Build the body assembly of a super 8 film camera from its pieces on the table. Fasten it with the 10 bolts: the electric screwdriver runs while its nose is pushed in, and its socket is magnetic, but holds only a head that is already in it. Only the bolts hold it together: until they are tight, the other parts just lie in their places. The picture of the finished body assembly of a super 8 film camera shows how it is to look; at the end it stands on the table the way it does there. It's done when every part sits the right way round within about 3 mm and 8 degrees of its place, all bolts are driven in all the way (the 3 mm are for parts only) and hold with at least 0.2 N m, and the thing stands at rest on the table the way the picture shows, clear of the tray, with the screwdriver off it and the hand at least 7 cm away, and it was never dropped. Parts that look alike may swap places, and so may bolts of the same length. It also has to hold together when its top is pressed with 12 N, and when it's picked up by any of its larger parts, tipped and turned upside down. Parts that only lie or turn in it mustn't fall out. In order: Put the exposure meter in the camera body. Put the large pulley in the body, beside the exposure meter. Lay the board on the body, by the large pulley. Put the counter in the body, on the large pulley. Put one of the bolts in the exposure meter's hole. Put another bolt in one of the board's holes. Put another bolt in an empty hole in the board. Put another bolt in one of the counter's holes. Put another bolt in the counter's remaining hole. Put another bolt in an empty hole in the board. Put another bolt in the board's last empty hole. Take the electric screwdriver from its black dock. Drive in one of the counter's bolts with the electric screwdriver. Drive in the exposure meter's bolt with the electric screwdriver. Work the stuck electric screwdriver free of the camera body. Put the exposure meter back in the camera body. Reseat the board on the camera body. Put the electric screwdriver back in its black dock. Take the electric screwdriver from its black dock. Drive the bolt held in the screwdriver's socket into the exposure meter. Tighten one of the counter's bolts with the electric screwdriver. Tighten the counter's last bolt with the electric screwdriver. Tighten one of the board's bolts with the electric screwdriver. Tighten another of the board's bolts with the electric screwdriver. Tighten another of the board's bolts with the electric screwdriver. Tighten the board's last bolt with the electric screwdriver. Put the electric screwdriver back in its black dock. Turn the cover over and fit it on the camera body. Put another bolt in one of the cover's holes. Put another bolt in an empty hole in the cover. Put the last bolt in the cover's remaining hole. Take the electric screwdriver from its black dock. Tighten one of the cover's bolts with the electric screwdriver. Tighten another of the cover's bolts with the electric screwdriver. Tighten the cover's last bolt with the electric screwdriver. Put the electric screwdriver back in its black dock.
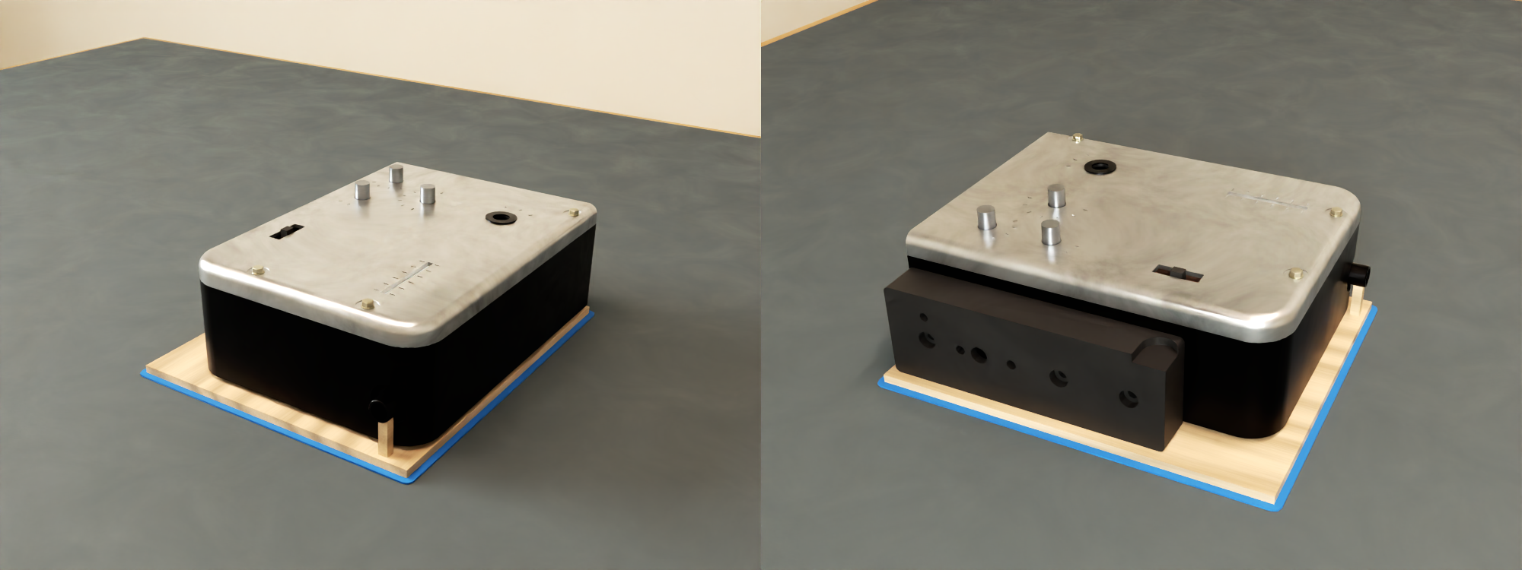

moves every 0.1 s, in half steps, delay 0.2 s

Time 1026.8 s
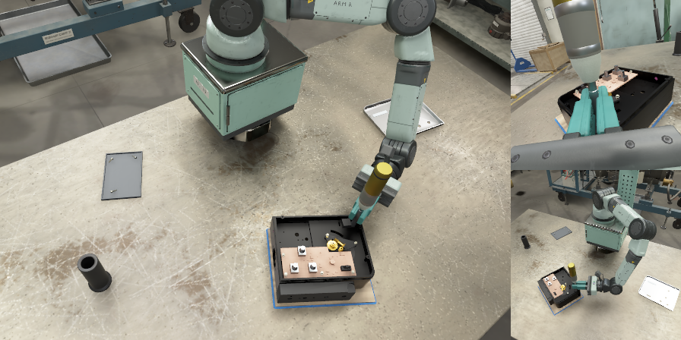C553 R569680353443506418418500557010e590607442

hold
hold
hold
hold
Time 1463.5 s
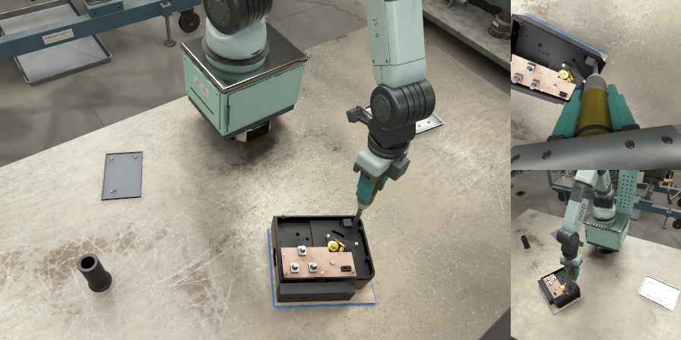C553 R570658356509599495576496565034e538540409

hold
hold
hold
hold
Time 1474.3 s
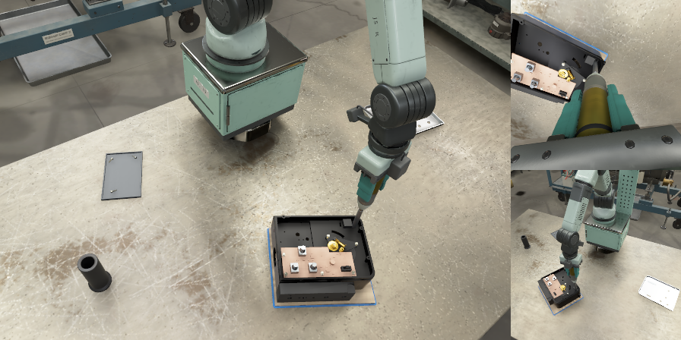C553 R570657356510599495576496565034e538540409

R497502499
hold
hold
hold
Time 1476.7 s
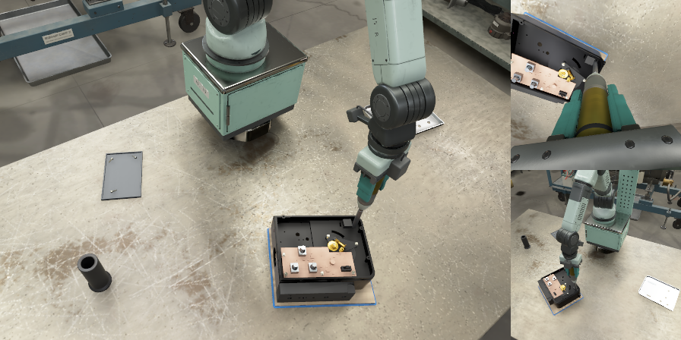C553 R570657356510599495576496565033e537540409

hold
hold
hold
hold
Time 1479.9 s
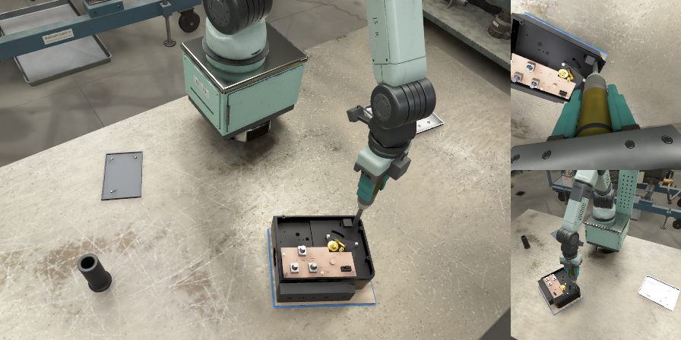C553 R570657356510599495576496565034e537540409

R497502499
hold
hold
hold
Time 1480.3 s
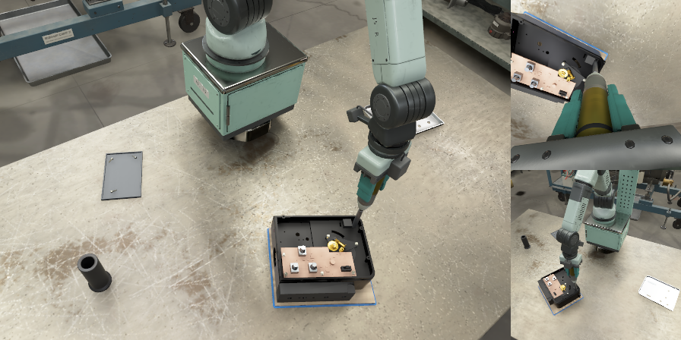C553 R570657356510599495576496564034e537540409

R497504499
hold
hold
hold
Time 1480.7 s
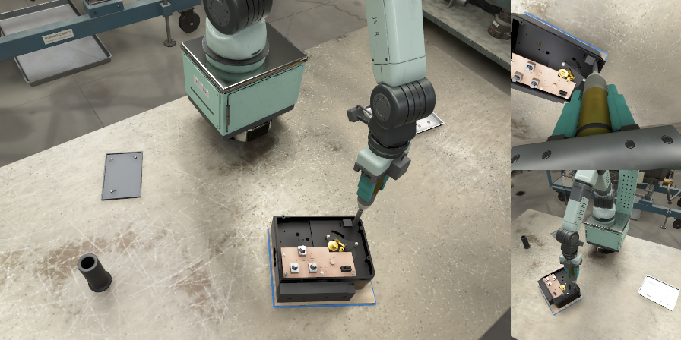C553 R570657356510599495576496565033e537540409

hold
hold
hold
hold
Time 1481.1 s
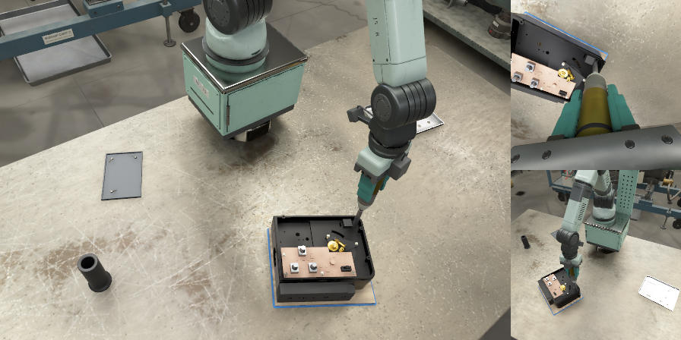C553 R570657356510599495576496565033e537540409

hold
hold
hold
hold
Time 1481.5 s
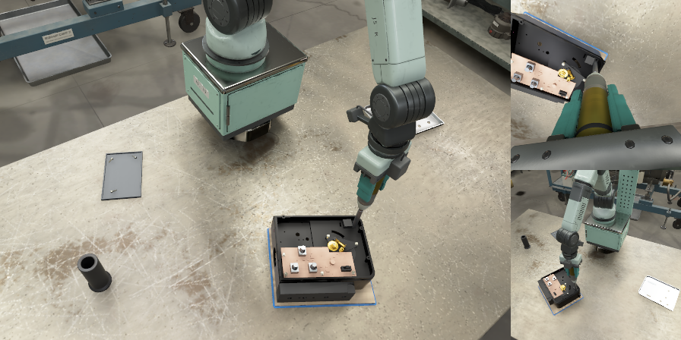C553 R570657356510599495576496565034e537540409

hold
hold
hold
hold
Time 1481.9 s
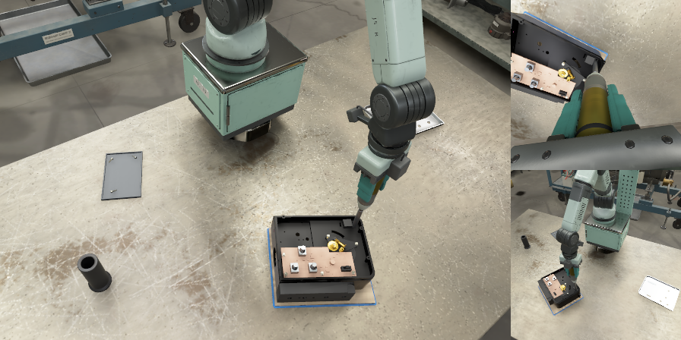C553 R570657356510599495576496565034e537540409

hold
hold
hold
hold
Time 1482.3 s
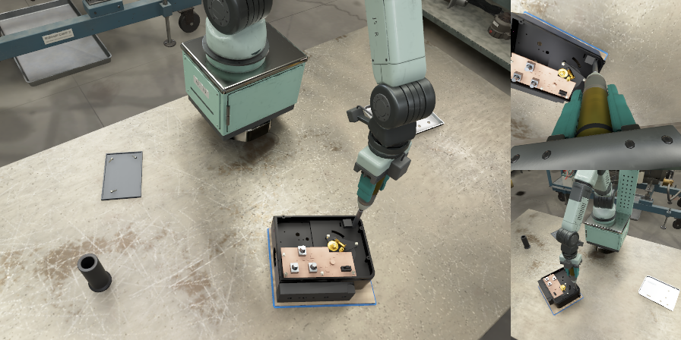C553 R570657356510599495576496565034e537540409

hold
hold
hold
hold
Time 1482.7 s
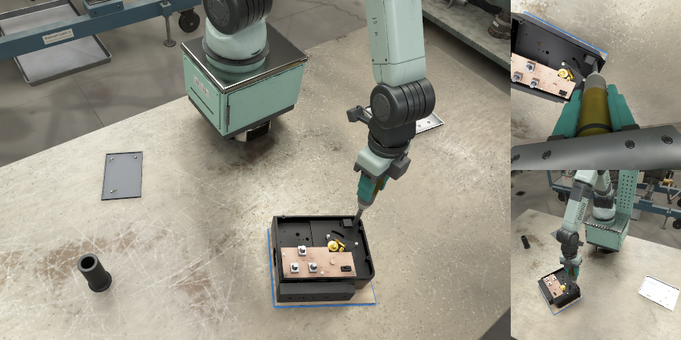C553 R570657356510599495576496565034e537540409

hold
hold
hold
hold
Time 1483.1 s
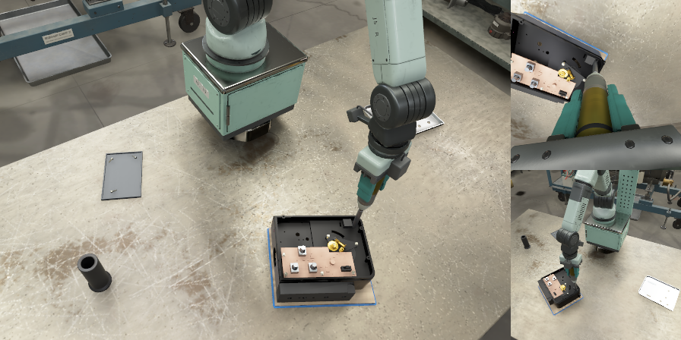C553 R570657356509599495576496565033e537540409

hold
hold
hold
hold
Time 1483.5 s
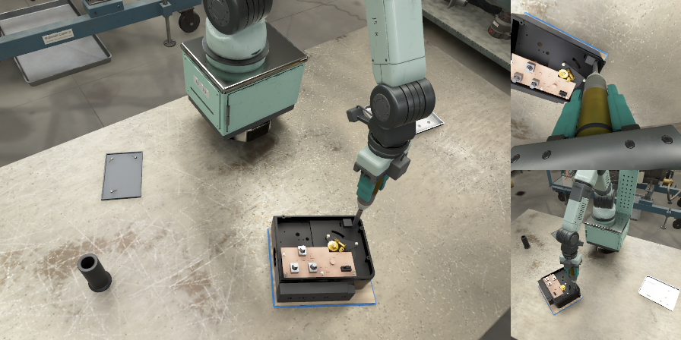C553 R570657356510599495576496565034e537540409

hold
hold
hold
hold
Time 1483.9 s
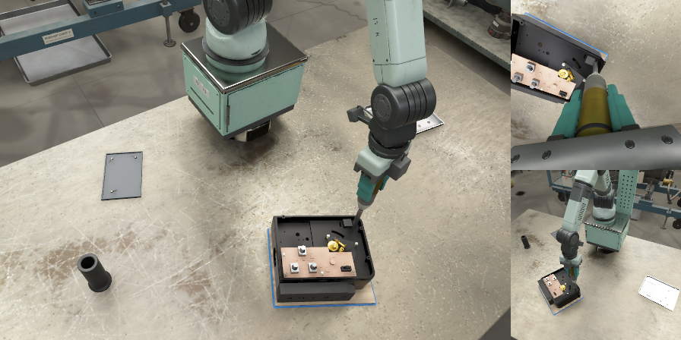C553 R570657356509599495576496565034e538540409

hold
hold
hold
hold
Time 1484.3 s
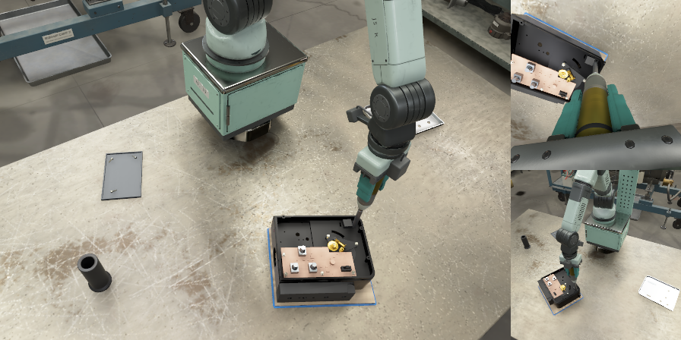C553 R570657356510599495576496565034e537540409

hold
hold
hold
hold
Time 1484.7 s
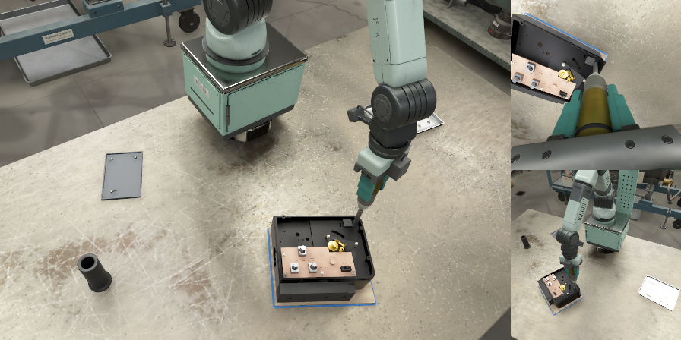C553 R570657356509599495576496565034e538540409

hold
hold
hold
hold
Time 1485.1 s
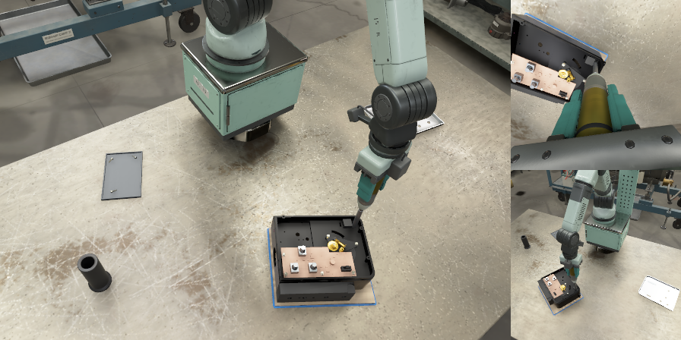C553 R570657356509599495576496565034e538540409

hold
hold
hold
hold
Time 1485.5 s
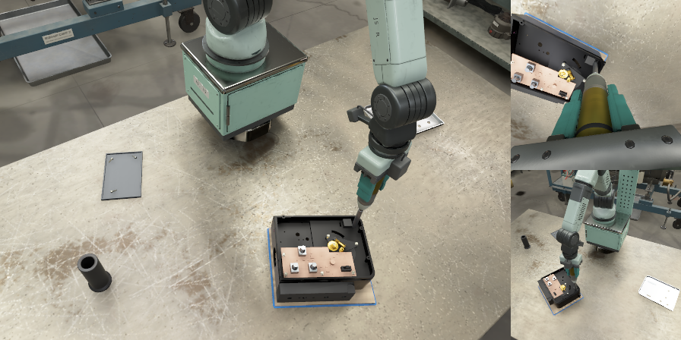C553 R570657356510599495576496565034e538540409

hold
hold
hold
hold
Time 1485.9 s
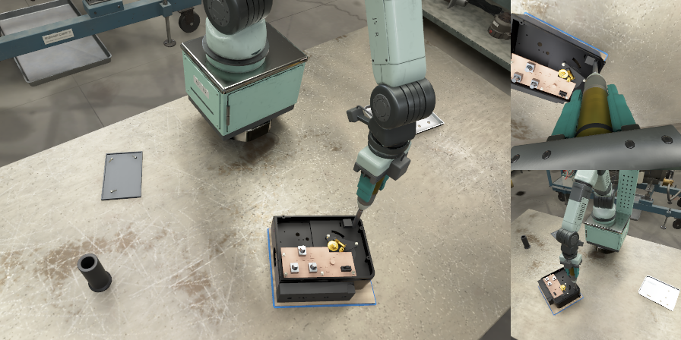C553 R570657356510599495576496565034e537540409

hold
hold
hold
hold
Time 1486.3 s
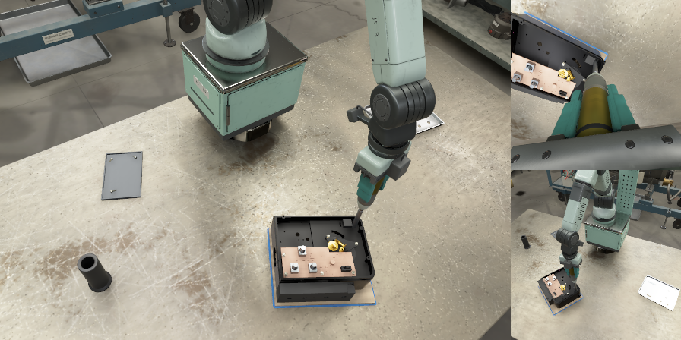C553 R570657356510599495576496565034e537540409

hold
hold
hold
hold
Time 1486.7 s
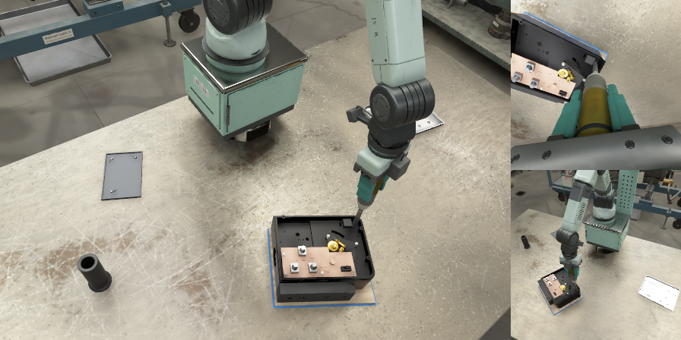C553 R570657356510599495576496565034e537540409

hold
hold
hold
hold
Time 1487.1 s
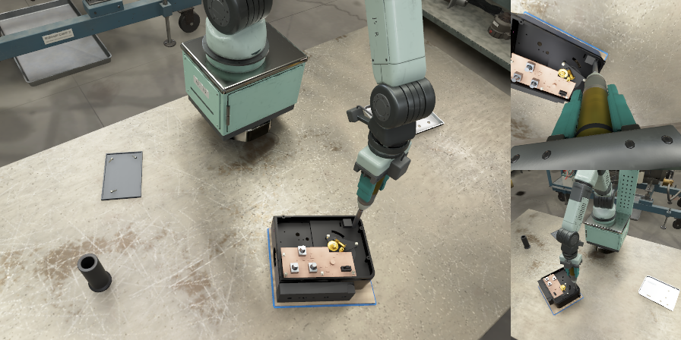C553 R570657356510599495576496565034e538540409

hold
hold
hold
hold
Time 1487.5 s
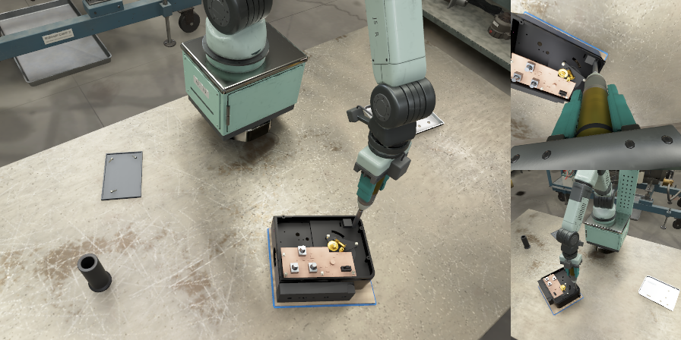C553 R570657356510599495576496565034e538540409

hold
hold
hold
hold
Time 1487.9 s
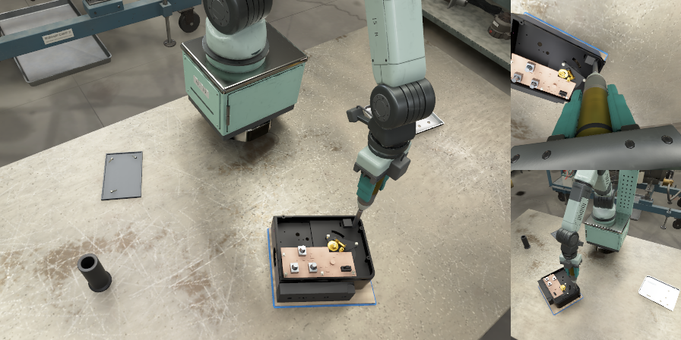C553 R570657356510599495576496565034e537540409

hold
hold
hold
R497504499
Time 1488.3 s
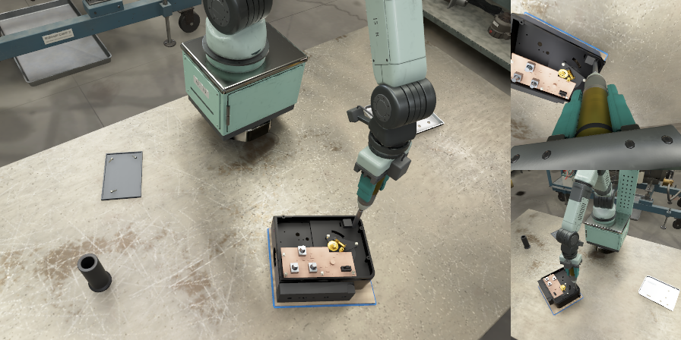C553 R570657356510599495576496565034e537540409

R497502499
hold
hold
hold
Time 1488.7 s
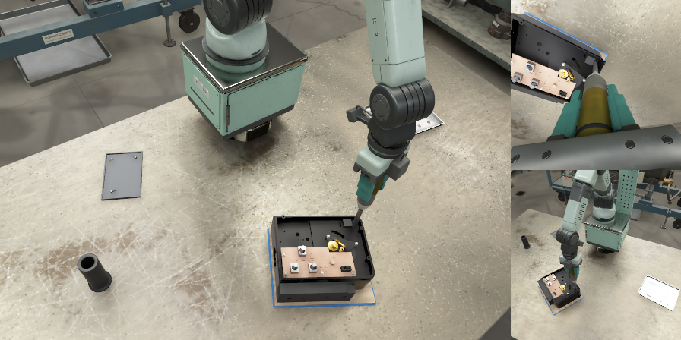C553 R570657356510599495576496565033e537540409

hold
hold
hold
hold
